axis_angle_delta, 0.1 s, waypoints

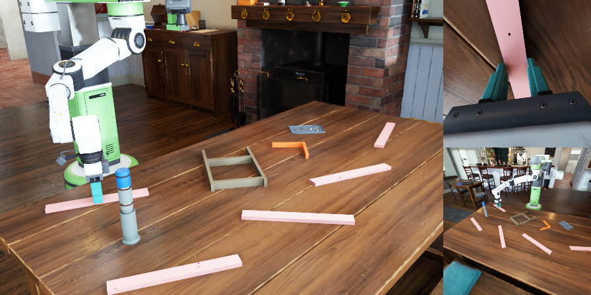R 758 -444 20, 0 1 -100, -90 45 1, 34. Base. Camera 1872 -976 625, -67 65 -36, 70 71 -3

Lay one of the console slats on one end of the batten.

position: 0.0 0.0 2.2; rotation: -0.82 -0.52 -0.23 0.3; gripper: 0.1
